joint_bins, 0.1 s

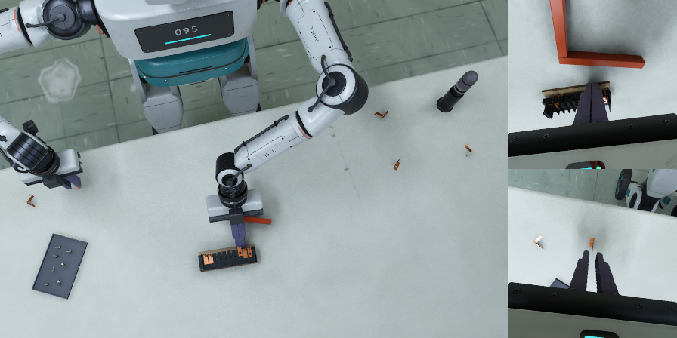R joints 55 88 -64 129 84 -84 39, 316 -369 69, 0 0 -100, -4 100 0, 14. L joints 98 10 -123 93 60 -56 -84, 554 18 23, 51 -4 -86, 7 100 -1, 0. Torso joints 307. Base. Camera 727 7 1278, -27 7 -96, 22 97 1

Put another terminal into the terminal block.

128 128 128 128 128 128 128 28 128 128 128 128 128 128 128 30 128 128 128 128
